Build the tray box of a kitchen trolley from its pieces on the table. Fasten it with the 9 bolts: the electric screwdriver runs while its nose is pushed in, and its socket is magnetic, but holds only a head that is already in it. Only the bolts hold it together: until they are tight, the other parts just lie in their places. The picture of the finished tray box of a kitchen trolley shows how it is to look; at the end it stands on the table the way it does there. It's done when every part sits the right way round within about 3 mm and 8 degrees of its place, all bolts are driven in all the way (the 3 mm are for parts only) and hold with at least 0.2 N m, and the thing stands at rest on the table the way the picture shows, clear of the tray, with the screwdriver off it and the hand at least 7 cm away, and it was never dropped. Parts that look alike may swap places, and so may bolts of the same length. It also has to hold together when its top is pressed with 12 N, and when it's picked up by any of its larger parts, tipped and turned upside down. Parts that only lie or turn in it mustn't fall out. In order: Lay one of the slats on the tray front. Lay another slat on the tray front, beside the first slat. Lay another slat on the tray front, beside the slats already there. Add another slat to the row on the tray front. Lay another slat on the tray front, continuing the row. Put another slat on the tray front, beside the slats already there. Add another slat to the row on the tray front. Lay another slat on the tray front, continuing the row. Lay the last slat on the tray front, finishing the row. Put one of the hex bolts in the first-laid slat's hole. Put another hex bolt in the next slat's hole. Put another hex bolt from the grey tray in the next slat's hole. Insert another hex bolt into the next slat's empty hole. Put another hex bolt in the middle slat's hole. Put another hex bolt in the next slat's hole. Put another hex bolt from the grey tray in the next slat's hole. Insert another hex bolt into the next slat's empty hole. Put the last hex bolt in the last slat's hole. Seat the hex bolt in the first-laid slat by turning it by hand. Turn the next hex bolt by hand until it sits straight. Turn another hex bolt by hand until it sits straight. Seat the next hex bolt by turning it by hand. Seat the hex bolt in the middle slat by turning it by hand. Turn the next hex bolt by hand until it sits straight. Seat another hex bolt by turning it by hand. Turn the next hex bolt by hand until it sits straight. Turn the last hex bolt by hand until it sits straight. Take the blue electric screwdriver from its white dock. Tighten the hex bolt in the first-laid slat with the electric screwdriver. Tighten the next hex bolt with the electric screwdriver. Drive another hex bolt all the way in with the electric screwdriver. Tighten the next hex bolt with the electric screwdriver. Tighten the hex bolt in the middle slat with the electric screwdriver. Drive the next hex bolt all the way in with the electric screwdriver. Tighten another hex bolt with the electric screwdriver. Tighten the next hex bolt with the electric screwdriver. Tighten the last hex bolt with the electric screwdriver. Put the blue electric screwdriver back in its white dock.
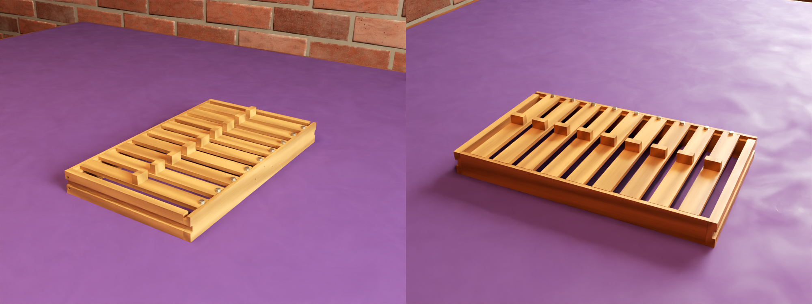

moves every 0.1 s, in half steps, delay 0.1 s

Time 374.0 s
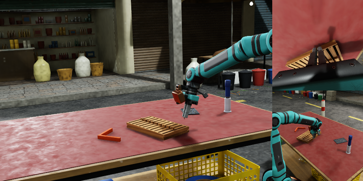C510 R560616656469594487539500408006

R488512443481464526500
R493522467488478516500
R498520486
hold
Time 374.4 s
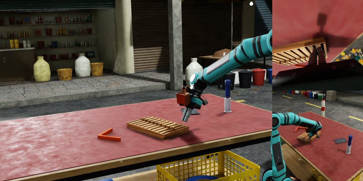C510 R558619645458585468561500421006

hold
hold
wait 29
R501500498
R503502500
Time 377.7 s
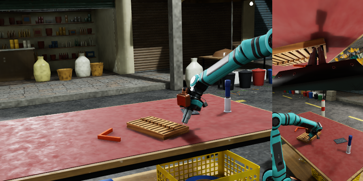C510 R558620645457584466562500421006

R503504502
R503504502
R502504501
R501504498
